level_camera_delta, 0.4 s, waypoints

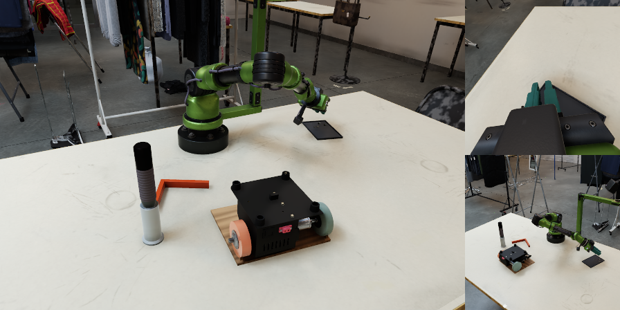R 335 491 1242, 48 57 67, 82 0 -58, 12. Camera 557, 1 49 87, 100 -2 0

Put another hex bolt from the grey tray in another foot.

R500522502500501500500
